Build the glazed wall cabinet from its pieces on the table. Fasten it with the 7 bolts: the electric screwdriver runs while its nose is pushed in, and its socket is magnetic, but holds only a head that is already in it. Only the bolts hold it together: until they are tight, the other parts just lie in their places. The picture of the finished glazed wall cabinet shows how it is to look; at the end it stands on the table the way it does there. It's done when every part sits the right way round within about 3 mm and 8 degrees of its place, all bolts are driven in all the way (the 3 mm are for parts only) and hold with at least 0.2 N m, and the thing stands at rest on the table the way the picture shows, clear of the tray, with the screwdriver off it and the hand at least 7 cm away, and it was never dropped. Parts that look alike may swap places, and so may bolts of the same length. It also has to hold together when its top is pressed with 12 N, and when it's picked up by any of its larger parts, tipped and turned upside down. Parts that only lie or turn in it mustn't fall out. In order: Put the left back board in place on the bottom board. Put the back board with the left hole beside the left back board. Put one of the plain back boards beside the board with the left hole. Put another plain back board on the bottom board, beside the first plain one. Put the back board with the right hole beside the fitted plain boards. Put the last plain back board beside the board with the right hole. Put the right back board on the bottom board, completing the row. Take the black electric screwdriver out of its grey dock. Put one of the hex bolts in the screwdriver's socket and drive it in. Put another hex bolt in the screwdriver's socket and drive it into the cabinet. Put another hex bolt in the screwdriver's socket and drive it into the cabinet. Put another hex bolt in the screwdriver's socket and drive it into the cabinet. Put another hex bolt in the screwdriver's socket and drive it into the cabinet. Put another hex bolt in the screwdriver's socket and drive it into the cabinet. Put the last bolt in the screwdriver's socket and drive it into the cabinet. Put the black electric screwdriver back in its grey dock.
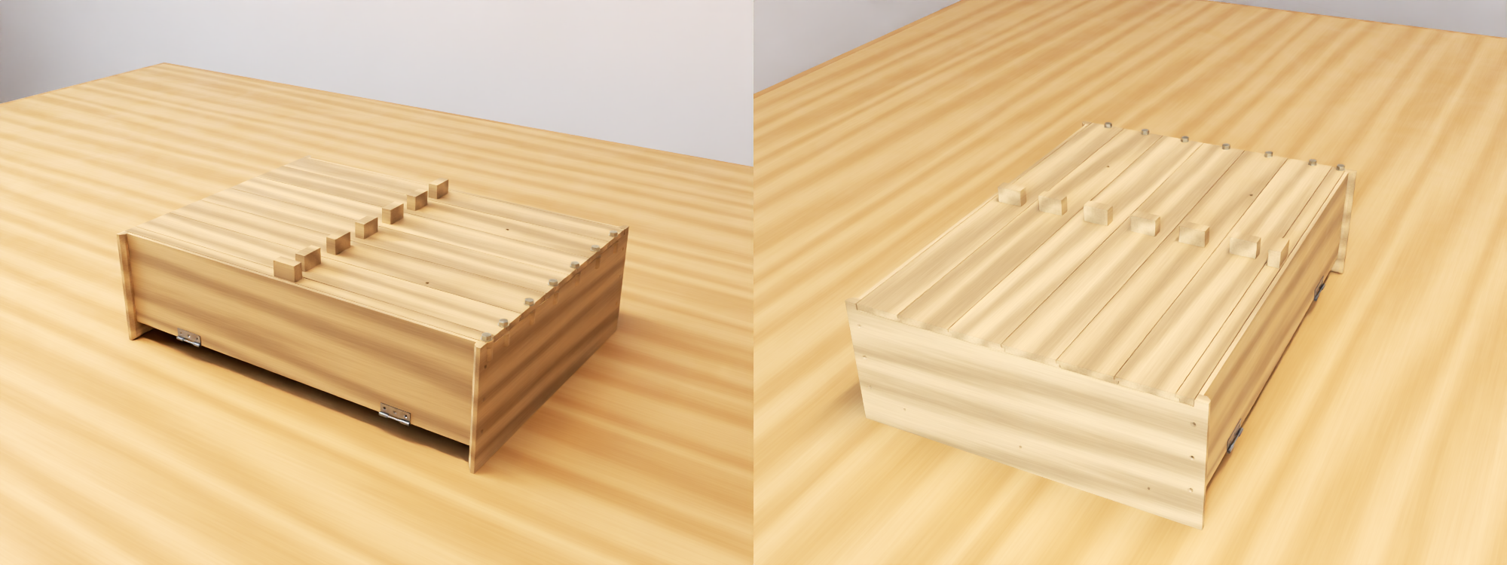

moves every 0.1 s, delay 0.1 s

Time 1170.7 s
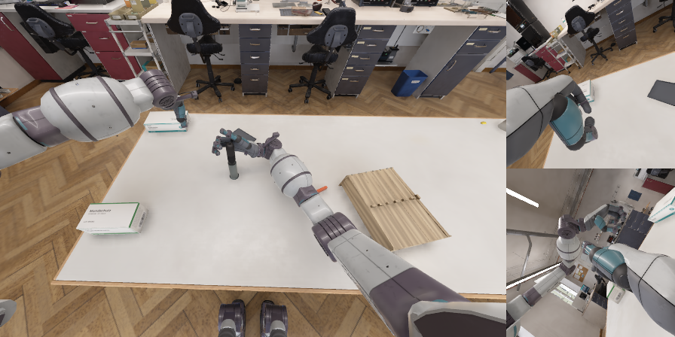C554 R474628355455474415415484550000t584617598i533600629m507603638e564642285 L422629406500600500534500406002t524458634i527426636m509445593e353567295

R504500502
R502499501
R500496500
R500490500
R500481500
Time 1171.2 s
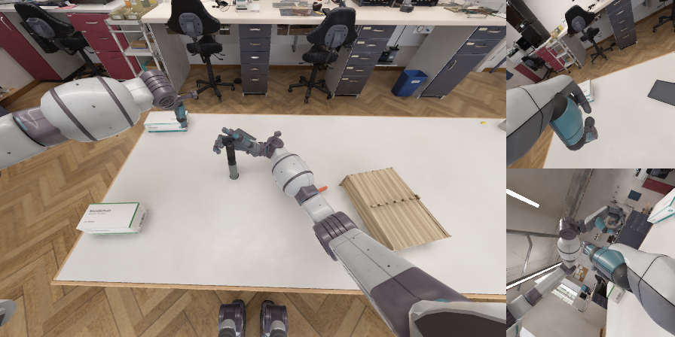C554 R475627355455474415415484550000t584617598i533601630m507605637e564642285 L422629406500600500534500406002t524458634i527426636m509445593e353567295

R500472500
R500463501
R500457500e509496504
R500455500
R500459499
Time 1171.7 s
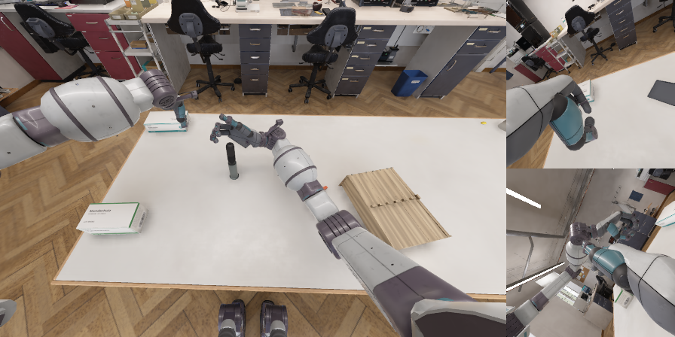C554 R475609355455474414415484549000t584617598i534601630m507605637e568640286 L422629406500600500534500406002t524458634i527426636m509445593e353567295

R500468500
R500479500
R500490501
hold
R500500500
